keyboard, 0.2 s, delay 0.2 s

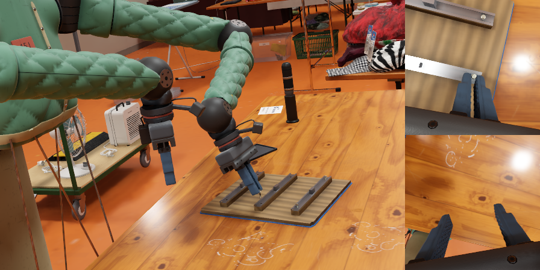R -140 434 1206, 0 100 0, 13 0 -99, 60. L 44 573 1392, 35 92 -19, -53 3 -85, 6. Camera 635, -4 29 96, 99 15 0

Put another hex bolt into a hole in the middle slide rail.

L> f5 w1 x6
